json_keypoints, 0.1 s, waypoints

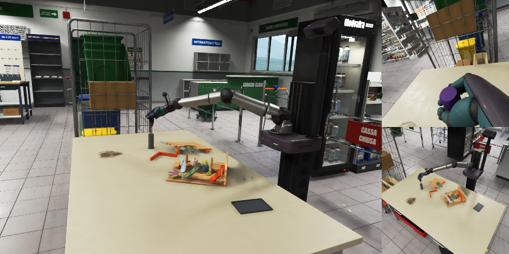R 767 -522 231, 83 -1 -56, -1 -100 1, 0, tips 16 39 123, 23 54 125, 6 53 124, -10 44 56, -22 41 51. Base. Camera 1198 1263 573, -38 -90 -22, -92 38 3
{"arm": {"points": [667.5, -521.2, 297.6, 767.0, -512.2, 230.4, 766.9, -532.5, 230.6], "thumb": [16.2, 38.6, 122.6], "index": [22.6, 54.4, 124.6], "middle": [6.1, 53.5, 124.0], "ring": [-9.9, 43.5, 55.9], "little": [-21.7, 41.5, 50.7]}, "base": [0.0, 0.0, 0.000]}

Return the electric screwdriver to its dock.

{"arm": {"points": [668.1, -522.2, 262.7, 768.5, -513.4, 196.8, 768.4, -533.4, 196.9], "thumb": [15.6, 46.4, 120.0], "index": [22.6, 50.4, 122.9], "middle": [5.6, 52.4, 123.5], "ring": [-9.9, 43.1, 55.6], "little": [-21.2, 41.1, 51.4]}, "base": [-0.4, -0.4, 0.000]}
